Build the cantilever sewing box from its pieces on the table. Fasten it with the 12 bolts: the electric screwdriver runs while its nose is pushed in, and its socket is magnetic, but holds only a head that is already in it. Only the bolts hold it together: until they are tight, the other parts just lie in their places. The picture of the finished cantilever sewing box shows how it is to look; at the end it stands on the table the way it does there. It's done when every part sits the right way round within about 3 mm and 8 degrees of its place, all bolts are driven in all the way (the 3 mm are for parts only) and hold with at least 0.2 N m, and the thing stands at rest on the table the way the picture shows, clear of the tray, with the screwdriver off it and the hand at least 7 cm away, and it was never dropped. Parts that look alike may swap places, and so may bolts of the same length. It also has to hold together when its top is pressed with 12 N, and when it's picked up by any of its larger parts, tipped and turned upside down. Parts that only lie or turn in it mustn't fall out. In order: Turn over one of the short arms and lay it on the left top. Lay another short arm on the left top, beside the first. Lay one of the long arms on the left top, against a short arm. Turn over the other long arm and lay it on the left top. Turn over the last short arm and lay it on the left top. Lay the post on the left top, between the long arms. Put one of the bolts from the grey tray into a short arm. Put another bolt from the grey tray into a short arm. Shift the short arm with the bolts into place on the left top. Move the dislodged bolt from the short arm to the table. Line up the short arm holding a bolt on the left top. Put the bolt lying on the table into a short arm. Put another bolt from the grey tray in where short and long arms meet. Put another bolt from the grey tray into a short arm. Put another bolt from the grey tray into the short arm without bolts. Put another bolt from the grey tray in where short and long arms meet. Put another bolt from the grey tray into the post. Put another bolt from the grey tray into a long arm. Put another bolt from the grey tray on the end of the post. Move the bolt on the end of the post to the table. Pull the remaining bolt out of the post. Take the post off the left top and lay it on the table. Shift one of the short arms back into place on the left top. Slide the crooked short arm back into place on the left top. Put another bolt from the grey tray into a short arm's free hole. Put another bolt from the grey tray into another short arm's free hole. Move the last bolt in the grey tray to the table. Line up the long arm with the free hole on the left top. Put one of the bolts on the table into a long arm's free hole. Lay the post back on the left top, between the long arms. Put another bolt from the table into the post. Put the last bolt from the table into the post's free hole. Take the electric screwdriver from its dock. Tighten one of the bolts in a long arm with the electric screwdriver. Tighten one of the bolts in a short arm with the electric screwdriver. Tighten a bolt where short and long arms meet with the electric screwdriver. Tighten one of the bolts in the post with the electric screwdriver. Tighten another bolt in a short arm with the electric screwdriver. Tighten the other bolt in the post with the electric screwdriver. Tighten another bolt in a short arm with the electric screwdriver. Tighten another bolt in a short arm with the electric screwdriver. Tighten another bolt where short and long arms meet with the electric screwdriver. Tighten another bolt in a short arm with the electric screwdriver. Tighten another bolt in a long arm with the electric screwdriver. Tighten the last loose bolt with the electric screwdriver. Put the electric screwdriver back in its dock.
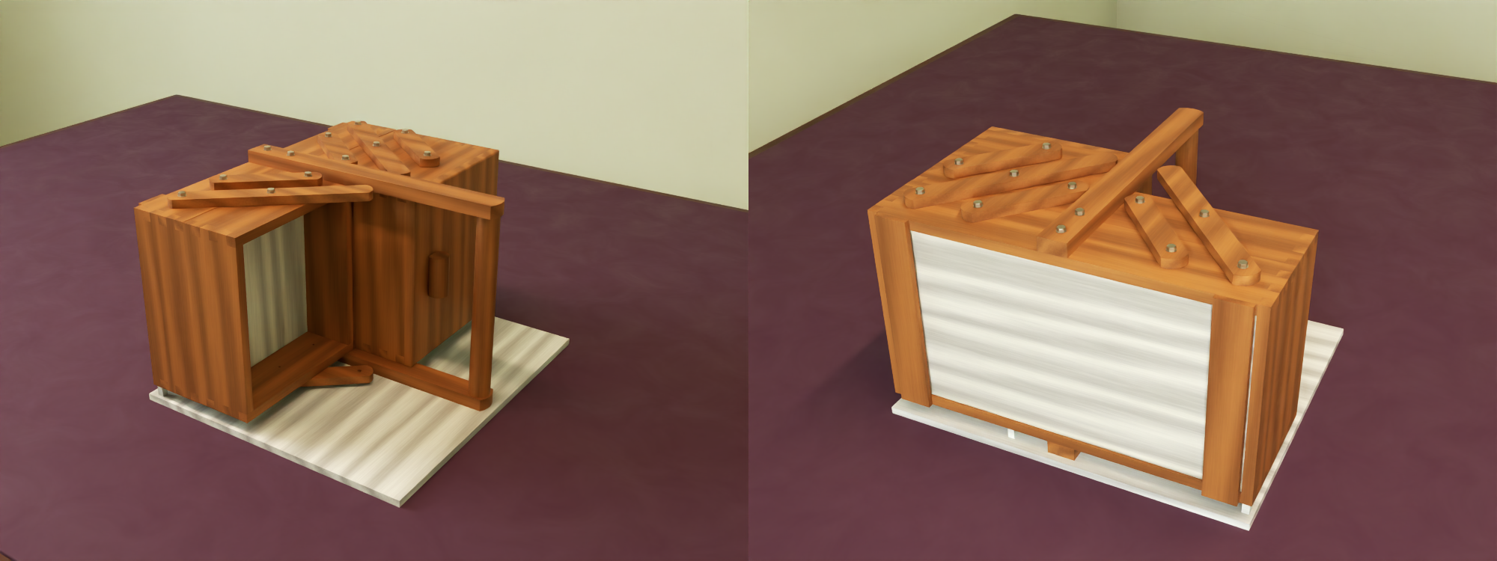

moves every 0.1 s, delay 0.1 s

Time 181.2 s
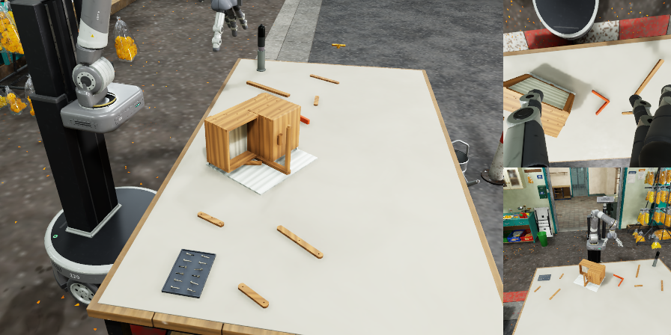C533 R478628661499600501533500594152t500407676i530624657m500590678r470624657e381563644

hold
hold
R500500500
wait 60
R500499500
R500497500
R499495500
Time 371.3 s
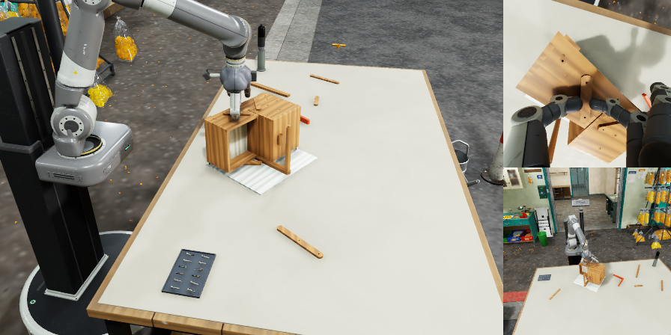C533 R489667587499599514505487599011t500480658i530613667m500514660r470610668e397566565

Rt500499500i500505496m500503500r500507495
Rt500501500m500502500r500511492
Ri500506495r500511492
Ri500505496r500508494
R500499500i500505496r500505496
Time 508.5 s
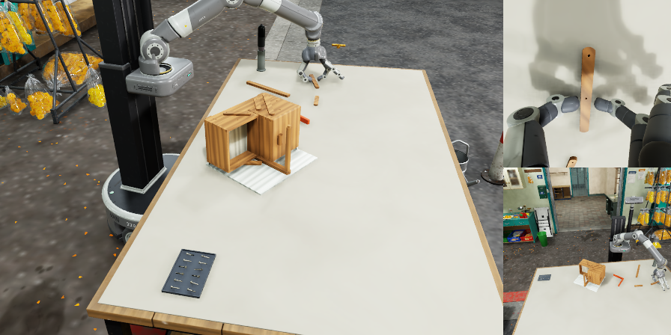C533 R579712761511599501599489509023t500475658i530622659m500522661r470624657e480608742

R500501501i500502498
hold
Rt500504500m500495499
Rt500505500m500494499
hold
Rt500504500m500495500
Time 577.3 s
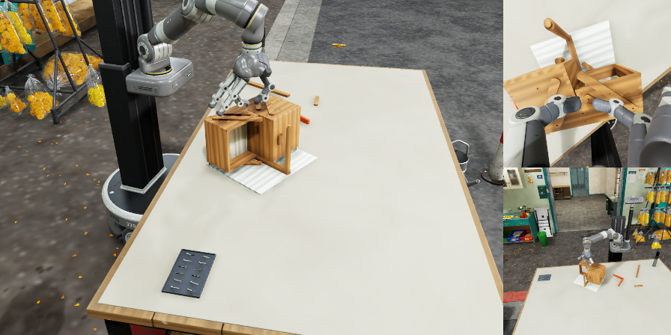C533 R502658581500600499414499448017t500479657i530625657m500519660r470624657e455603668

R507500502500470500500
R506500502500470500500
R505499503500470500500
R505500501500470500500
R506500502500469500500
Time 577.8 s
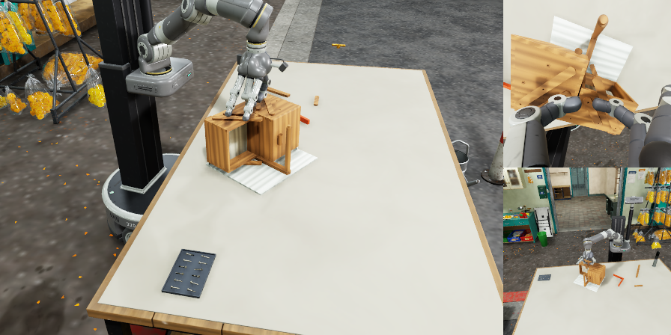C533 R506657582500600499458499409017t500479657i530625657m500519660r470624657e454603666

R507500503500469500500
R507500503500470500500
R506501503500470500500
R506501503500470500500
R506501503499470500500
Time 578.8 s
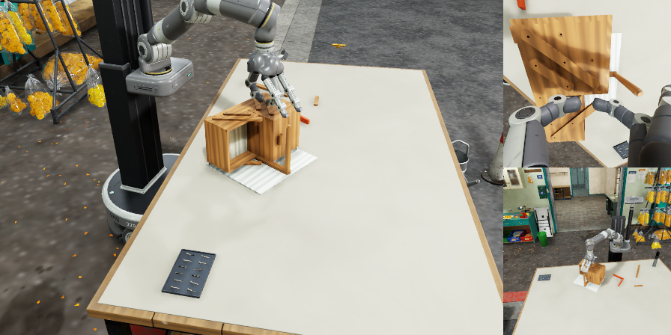C533 R513658586502600498570497429017t500479657i530625657m500519660r470624657e453603666

R507501502500470499500
R506500502500470499500
R505501502500470499500
R506503502500471499500
R506506502500474499500
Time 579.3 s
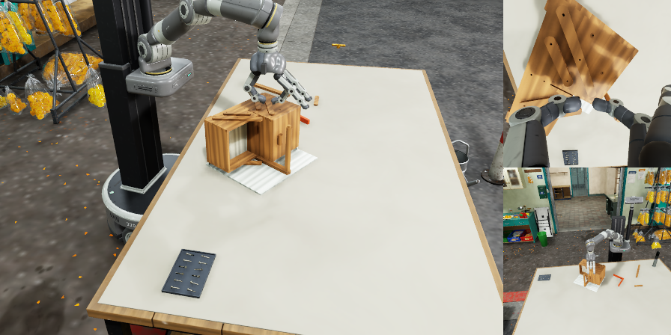C533 R517659588504600500598496480017t500479657i530625657m500519660r470624657e452604664

R504509502500480499500
R502509501500486500500
R501506500500492500500
R501505500500496500500
R500503500
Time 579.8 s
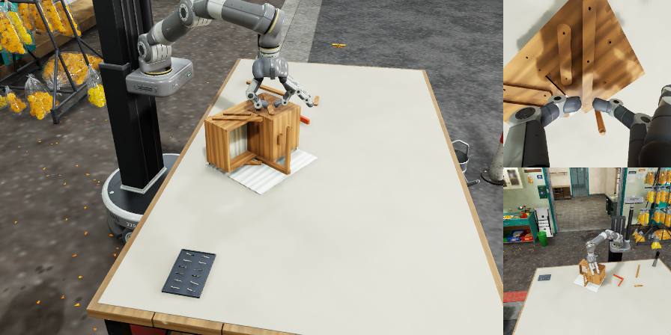C533 R518663588505600501599495510017t500479657i530625657m500519660r470624657e452605663

hold
hold
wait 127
R501503500
R501507500
R501509501
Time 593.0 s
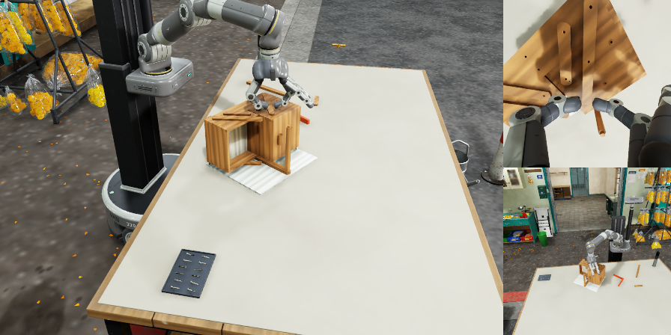C533 R518664588505600501599495511017t500479657i530625657m500519660r470624657e452605663

R501508500
R500505500
hold
R498500500
R497500499
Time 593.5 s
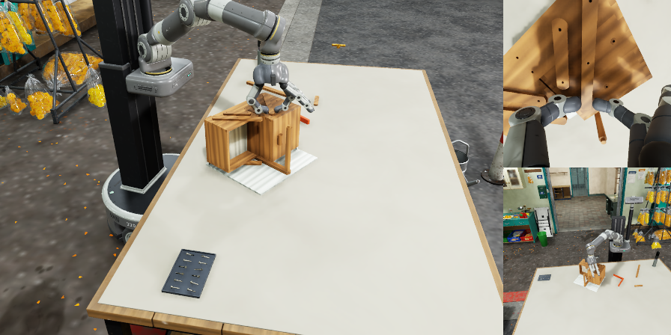C533 R519667589505600502599495511017t500479657i530625657m500519660r470624657e452605663

R497500499
R498499500
R500499501
R502499501
R502497500
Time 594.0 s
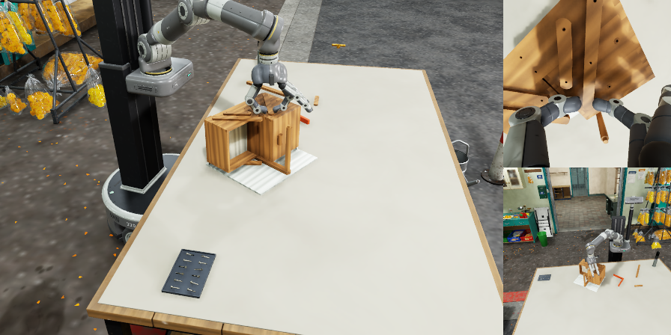C533 R518667588505600501599495511017t500479657i530625657m500519660r470624657e451604664

R501494500
R500490500
R500488500
R500491500
hold
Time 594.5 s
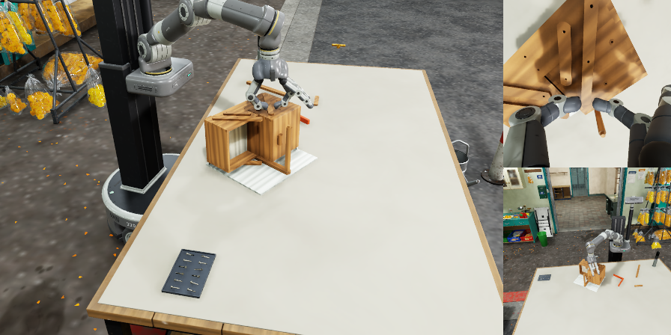C533 R518663588505600501599495511017t500479657i530625657m500519660r470624657e452605663

hold
hold
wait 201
R500499500
R500497500
R500495501
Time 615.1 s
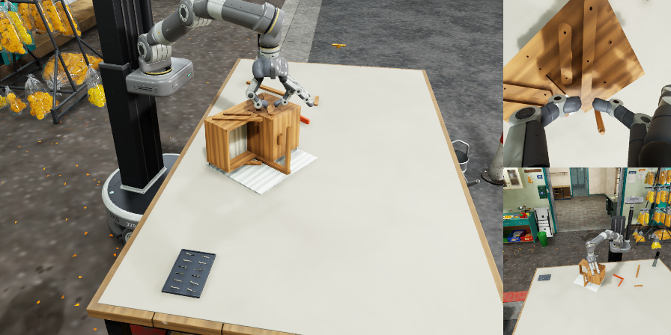C533 R518662588505600501599495511017t500479657i530625657m500519660r470624657e452605663

R501491503500502500500
R502489505500505500500t500496500m500505500
R505490511500510500500t500495500
R509492518500516501500
R513494526500522501500
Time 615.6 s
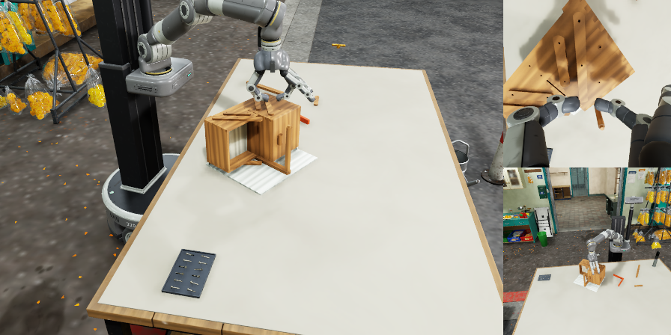C533 R520657592505600501600495499024t500475658i530625657m500523660r470624657e453604665

R515497530500526501500
R516499533500529501500
R517500533500530501500
R517501534501530501500
R516502535501530501500
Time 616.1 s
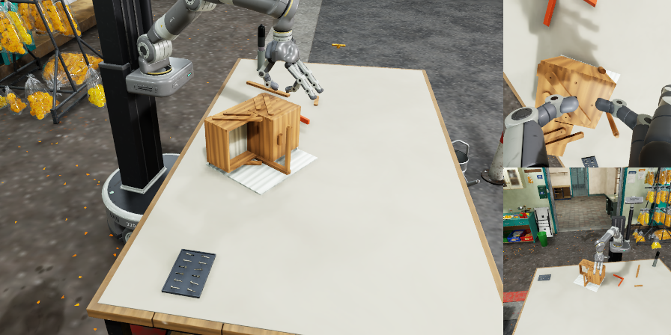C533 R529656609503600499585497448027t500474657i530625657m500524660r470624657e456595677

R516502534501530501500
R516500534501530501500
R516500534501531501500
R516500534501531500500
R516500535501530500500
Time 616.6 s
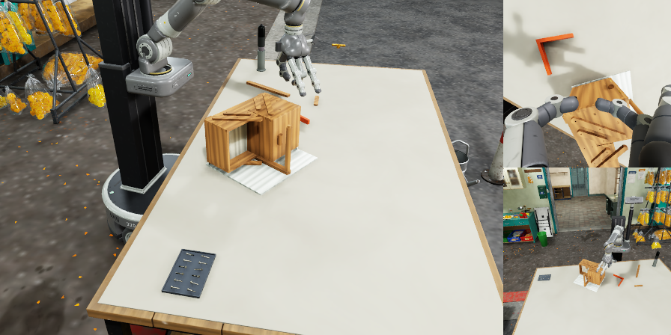C533 R538657627500600499540499408027t500474657i530625657m500524660r470624657e460592689

R516500535501530500500
R516503535500530500500
R516506534500530500500
R516511534500530500500
R516517535500530500500
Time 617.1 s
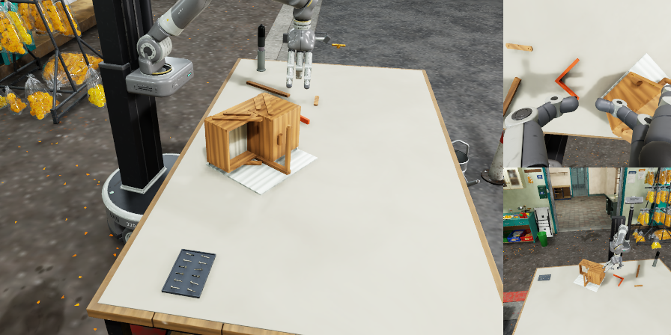C533 R547659646500600499482500402027t500474657i530625657m500524660r470624657e464590701

R517524535501530501500
R518528534501530502500
R518530532501530504500
R517530533503530505500
R517531532504530504500
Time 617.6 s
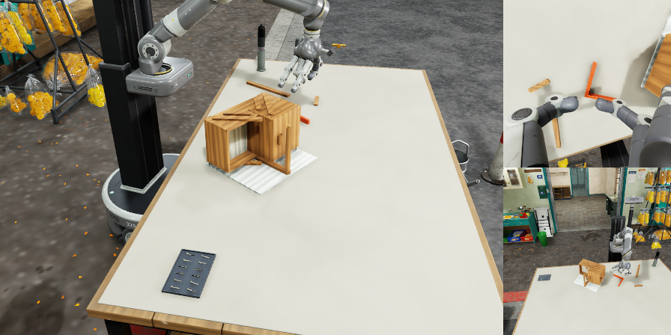C533 R556673665495600502430498429027t500474657i530625657m500524660r470624657e472596712

R517532531504529504500
R516532532505529504500
R515532533506529503500
R514531532506529502500
R514530531506528501500
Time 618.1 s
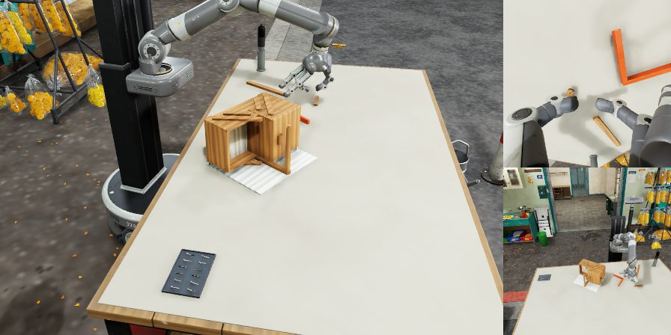C533 R565691684492599515402496478027t500474657i530625657m500524660r470624657e482609716

R512527526506524501500
R509522520505520500500
R506516513503514499500
R503510507502508499500
R501504503
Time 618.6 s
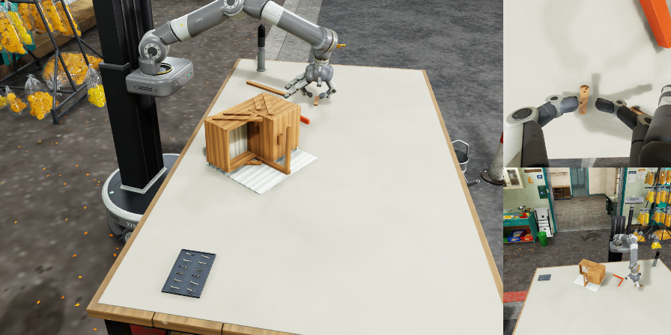C533 R570704696499597525401495516027t500474657i530625657m500524660r470624657e485614721

R500501501
hold
R500500500500500500500
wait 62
R500501500
R500505499
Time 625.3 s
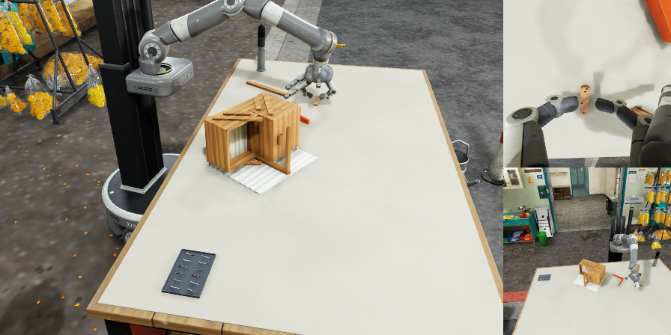C533 R570705697500597526402495518027t500474657i530625657m500524660r470624657e485614722

R500509499
R501512499
R501513499
R500511499
R499507499
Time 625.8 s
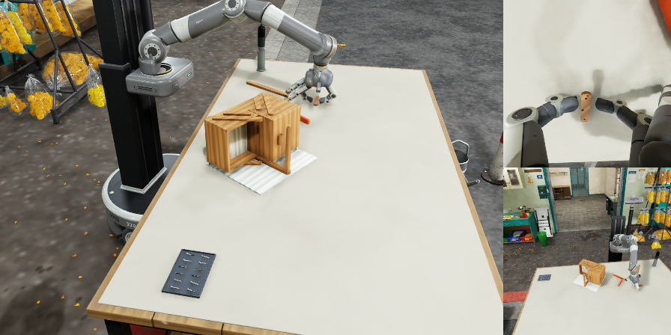C533 R571710696499597526402495518027t500474657i530625657m500524660r470624657e486617721

R500504500
R500502500
hold
Rt500504500m500498500
Rt500506500m500495500
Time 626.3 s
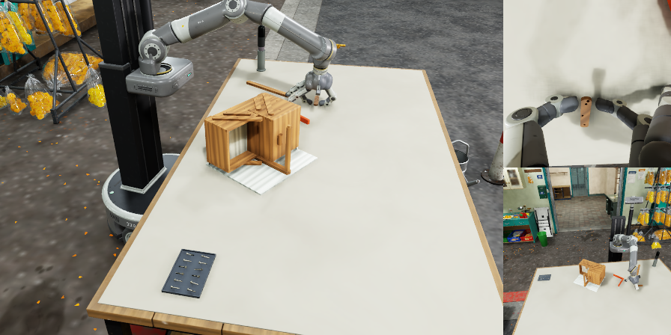C533 R570712696500597526402495518027t500474657i530625657m500524660r470624657e487617721

hold
Rm500495500
Rt500503500m500495500
Rm500495500
Rt500503500m500495500
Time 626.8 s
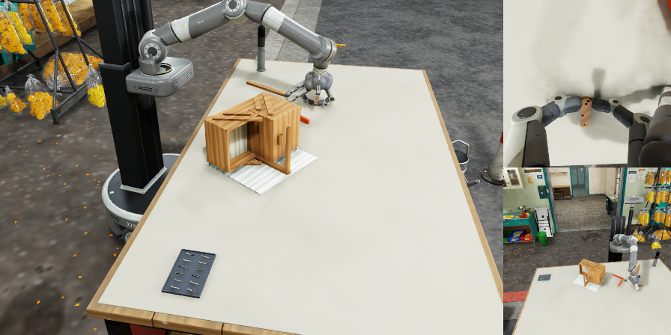C533 R570712696500597526402495518014t500480658i530625657m500517660r470624657e487617721

Rt500503500m500499500
Rt500500499i500498501m500499499r500499502
Ri500496503r500497503
Rt500499499i500495504r500495504
Rt500501500i500495504m500497500r500493506
Rt500501500i500496504
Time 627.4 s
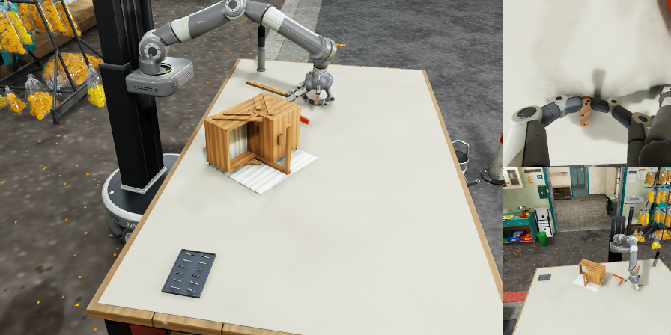C533 R570712696500597526402495518012t500480657i530621660m500515659r470622659e487617721

Ri500496503m500498500r500496503
Rr500497502
Ri500499501
R500499500i500498502
R500495500
R501489501499499500500i500500499m500498499
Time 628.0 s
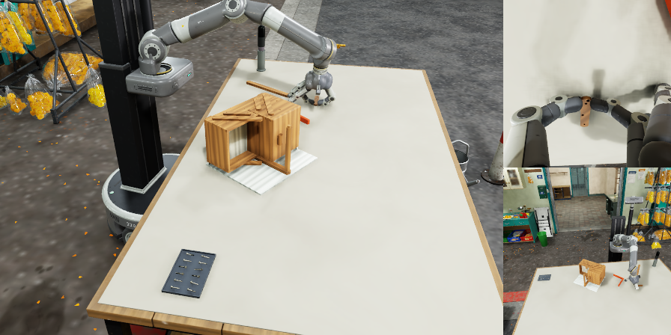C533 R570712696499597526402494518011t500480658i530618663m500515660r470615664e487617721

R502481500497499500500
R503475499495498501500i500501499
R504472498491497502500i500499501
R506472497487496502500
R507475497484496502500
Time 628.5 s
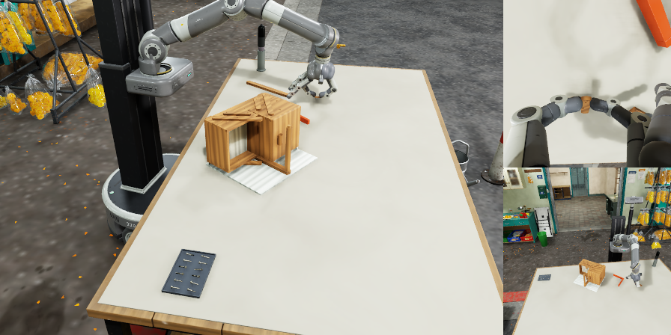C533 R572701695497598517401495515011t500480658i530617663m500515660r470615664e486615724

R507480496483496502500
R507487497483495502500
R507493497482496502500
R507498497482496502500
R507499497482496501500
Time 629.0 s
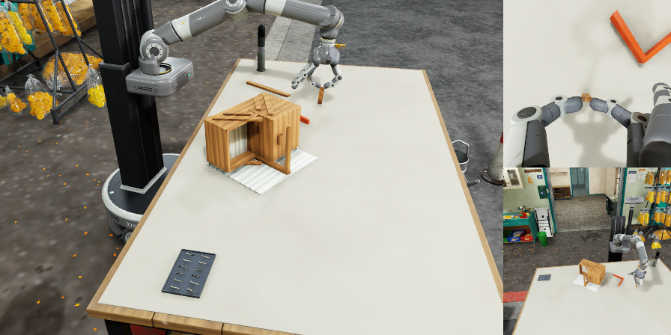C533 R575691692494599486401495509011t500480658i530615664m500515660r470615664e486617733

R507499496482496501500
R507499497482496501500
R507500497482496500500
R506500496482496499500
R506500496483496499500
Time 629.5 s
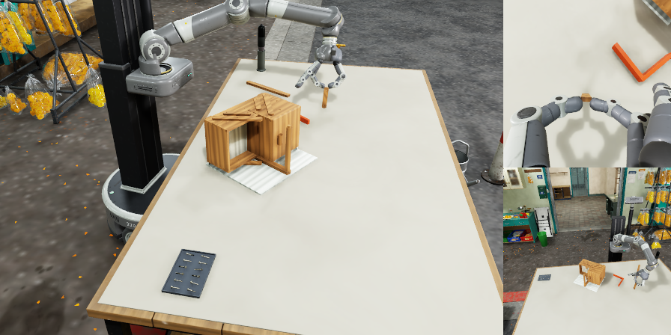C533 R580690690494588453400495502011t500480658i530615664m500515660r470615664e488624744

R506500497483496500500
R505500498486497500500
R504500498490498499500
R502500497494499499500
R500500500497499500500
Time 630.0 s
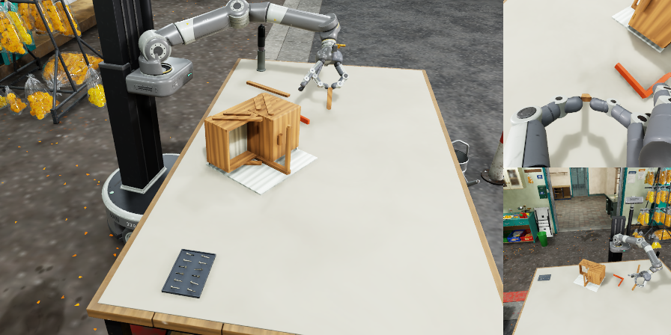C533 R583690688499572431400496498011t500480658i530615664m500515660r470615664e487631754

hold
hold
R500500499
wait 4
R500500500
hold
hold
hold
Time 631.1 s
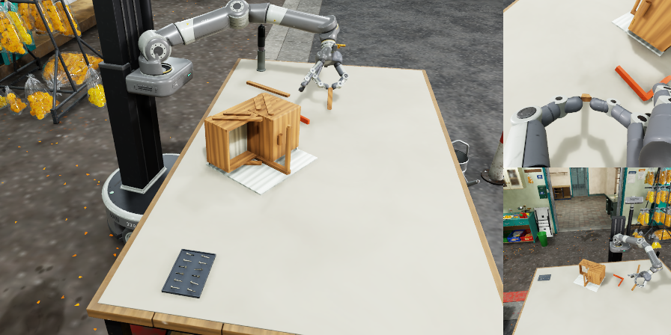C533 R583690688499570429400495497011t500480658i530615664m500515660r470615664e487632755

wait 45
R500501502
R499503506
R499505511
R499505517501500500500
R499504521502500500500
R498503523507500500500
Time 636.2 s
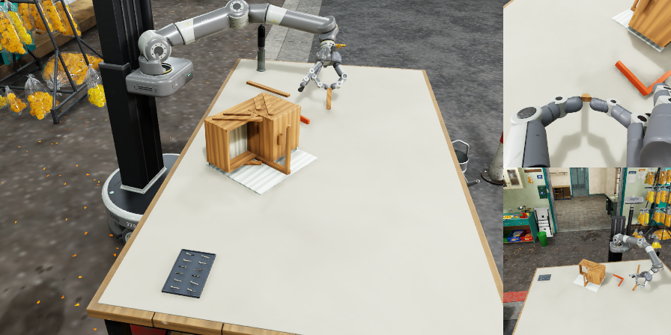C533 R583692692499571429400496497011t500480658i530615664m500515660r470615664e486632757

R498503523511500501500
R498504521514500501500
R499506518517500501500
R498507515518500502500
R498509514519500502500
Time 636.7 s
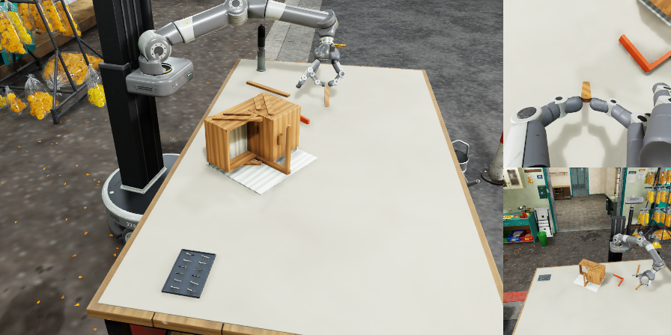C533 R582694705498584446400495496011t500480658i530615664m500515660r470615664e486628755

R499512513519500501500
R499513511518500501500
R499515510518500501500
R500517509518500501500
R500519507517500501500
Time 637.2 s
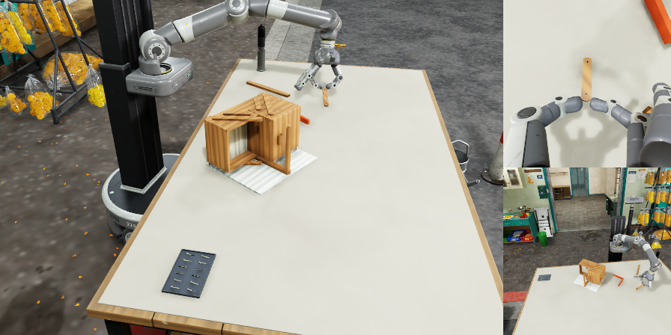C533 R581702713496597477400495494011t500480658i530615664m500515660r470615664e487624745

R500520506514500501500
R499517504509500501500
R499513501505500500500
R500507500
hold
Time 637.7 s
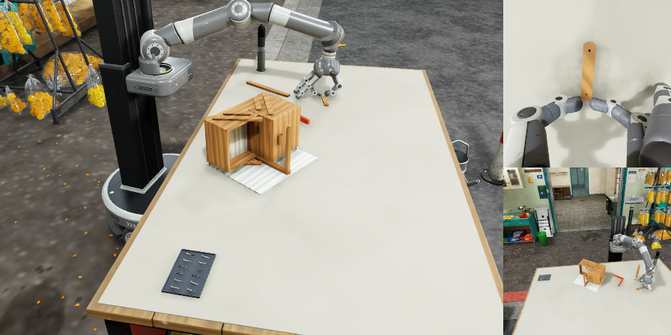C533 R581711716494600498400494493011t500480658i530615664m500515660r470615664e490626737

R500501500
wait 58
Rm500499500
Rt500499500m500501500
Rt500498500m500502500
Rt500496500m500504500
Rt500496500i500503498m500506500r500503498
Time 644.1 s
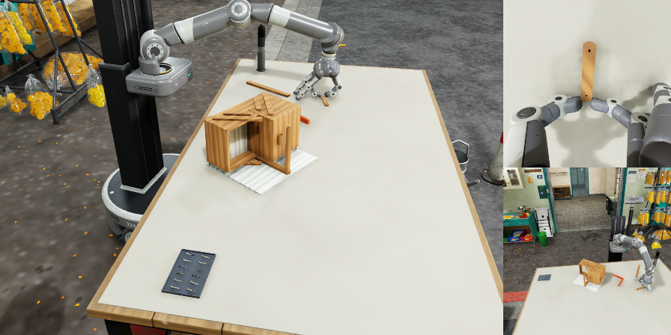C533 R581712716495600499400495493013t500479658i530615664m500516660r470615664e490626737

Ri500506495r500506496
Ri500507494m500504500r500507495
Ri500506495r500505496
Rr500503497
Ri500502498
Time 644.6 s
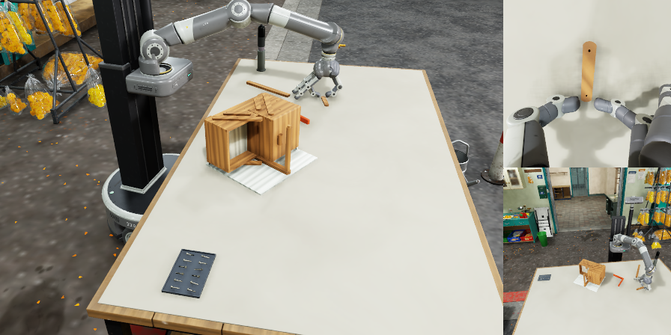C533 R581712716495600499400495493022t500476657i530623658m500522660r470623659e490626737

Rr500502498
R500499498i500501499r500504496
R500498493500500501500
R501498487500500502500
R502499480500500503500
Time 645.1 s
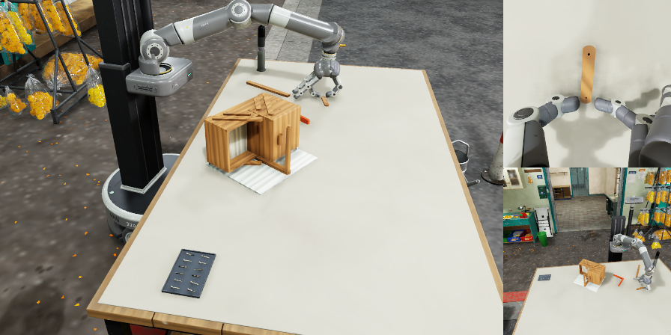C533 R581711714494600499400494493023t500476658i530625657m500522660r470622659e490627736

R502501477500500504500
R502502481500501503500
R501503487500501502500
R500502494500500501500
hold
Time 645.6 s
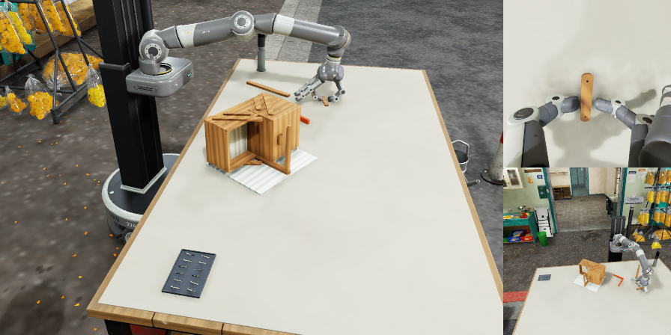C533 R582712704488599498401488494023t500476658i530625657m500522660r470622659e493637726

R500501500
Rt500503500m500497500r500503497
Rt500505500m500495500
Rm500495500
Rm500495500
Rt500503501m500495500
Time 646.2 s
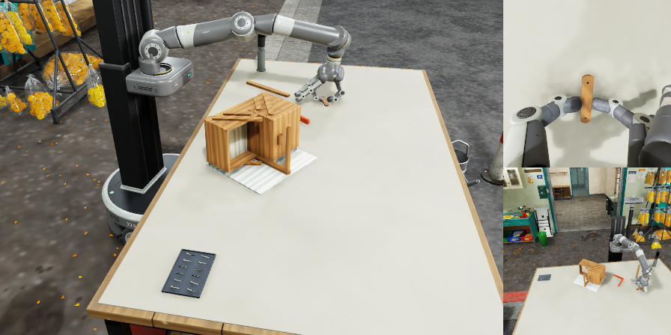C533 R582712704489599498401489493014t500480657i530625657m500517660r470621660e493637725

Rt500499501m500499500
Rt500499499i500497502m500497498r500502498
Rt500499499i500493506r500499500
Rt500501499i500493506m500496498r500498502
Ri500494505r500499501
Ri500492506r500500499
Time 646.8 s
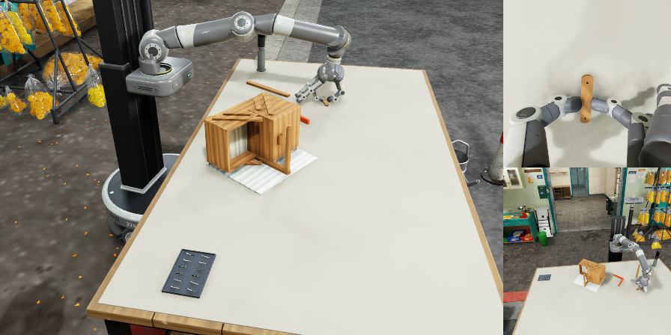C533 R582712704489599498401488494012t500480657i530619662m500515659r470617664e493637725

Rr500500499
R500500499i500495504r500499500
R500497499i500497502r500494504
R500493500r500495504
R500489500r500495504
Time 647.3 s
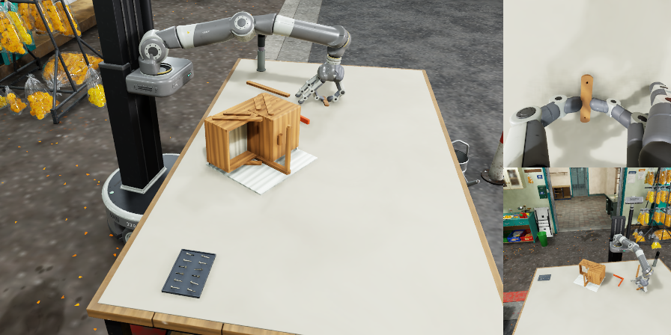C533 R582711704488599499401488494011t500480657i530611668m500514659r470614665e493637725

R500487500
R500488500t500502500
R500491500
R500495500
R500498500m500497499
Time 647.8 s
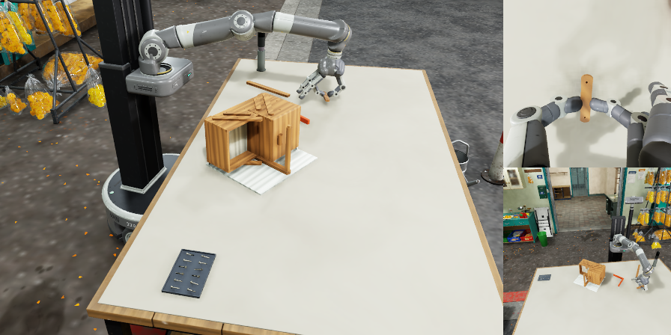C533 R582706704489599498401489494011t500480658i530611668m500514659r470611668e493636724

hold
hold
Rt500502499
hold
Re499498496
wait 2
